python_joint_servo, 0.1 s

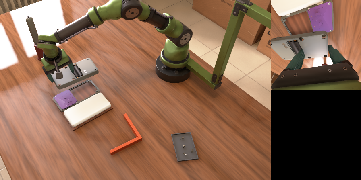R joints 3 44 -22 75 -22 78 52, 466 -194 100, -13 -22 -97, 99 -9 -12, 82. Camera 687 625 912, -39 -52 -76, -80 59 0
arm.servo_j([0.054, 0.762, -0.381, 1.314, -0.376, 1.363, 0.913])
arm.gripper.move(0.082)

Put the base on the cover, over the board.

arm.servo_j([0.006, 0.808, -0.361, 1.236, -0.391, 1.402, 0.913])
arm.gripper.move(0.070)
